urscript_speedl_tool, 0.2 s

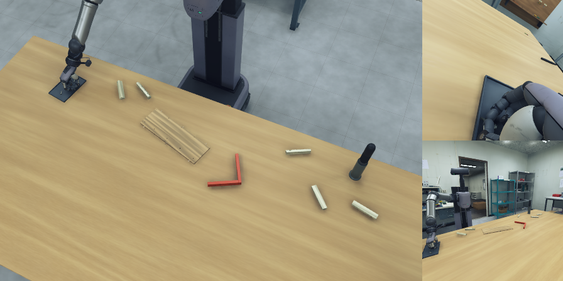R -635 1551 1248, 17 96 -24, -80 -1 -61, 0, tips 14 32 90, 16 43 92, 5 37 59, -9 34 53. Base. Camera 1552, -1 85 53, 100 1 0

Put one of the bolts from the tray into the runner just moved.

speedl(in_tool([0.011, 0.000, -0.045, 0.00, 0.00, 0.00]), a=5)
rq_move(255)
set_thumb([0.000, 0.000, 0.000])
set_index([0.000, 0.000, 0.000])
set_middle([0.000, 0.000, 0.000])
set_ring([0.000, 0.000, 0.000])
set_base([0.000, 0.000, 0.00])
